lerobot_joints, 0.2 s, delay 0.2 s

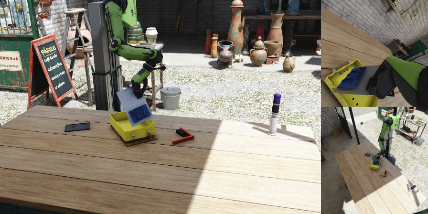R joints 23 38 62 -108 94, 397 -557 998, -17 11 -98, -51 -86 -1, 14, tips 16 27 123, 15 67 126, 7 45 63, -10 43 56. Torso joints 904. Base. Camera 1126 -2126 1590, -33 87 -37, 94 35 -3
{"j1.pos": 23.1, "j2.pos": 38.5, "j3.pos": 62.4, "j4.pos": -108.1, "j5.pos": 94.0, "grip.pos": 14, "thumb_x.pos": 15.7, "thumb_y.pos": 26.8, "thumb_z.pos": 123.3, "index_x.pos": 14.9, "index_y.pos": 66.7, "index_z.pos": 125.5, "middle_x.pos": 6.7, "middle_y.pos": 44.6, "middle_z.pos": 62.6, "ring_x.pos": -10.3, "ring_y.pos": 43.1, "ring_z.pos": 55.8, "t1.pos": 903.9, "forward.pos": 0.0, "left.pos": 0.0, "turn_left.pos": 0.0}

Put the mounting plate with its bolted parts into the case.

{"j1.pos": 26.9, "j2.pos": 38.0, "j3.pos": 56.1, "j4.pos": -108.5, "j5.pos": 99.9, "grip.pos": 0, "thumb_x.pos": 20.3, "thumb_y.pos": 62.7, "thumb_z.pos": 107.3, "index_x.pos": 23.0, "index_y.pos": 25.8, "index_z.pos": 104.6, "middle_x.pos": 6.7, "middle_y.pos": 44.4, "middle_z.pos": 63.3, "ring_x.pos": -10.2, "ring_y.pos": 42.9, "ring_z.pos": 55.8, "t1.pos": 904.1, "forward.pos": 0.0, "left.pos": 0.0, "turn_left.pos": 0.0}
